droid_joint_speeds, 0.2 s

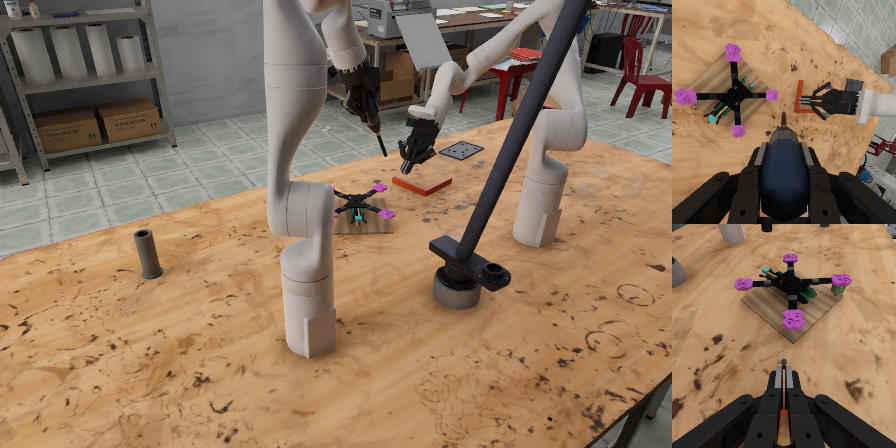R joints -46 63 -53 103 4 50 106, 436 -228 843, -22 70 -68, 97 25 -5, 2. L joints 39 10 2 103 -25 47 -41, 377 -34 1063, 10 -46 -88, 27 -84 47, 34. Camera -542 664 1433, 72 -47 -52, -55 -84 0

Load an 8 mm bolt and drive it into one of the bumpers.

[0.01, 0.12, -0.10, 0.10, 0.03, -0.11, 0.16, 1.00, 0.00, 0.00, 0.00, 0.00, 0.00, 0.00, 0.00, 0.72]
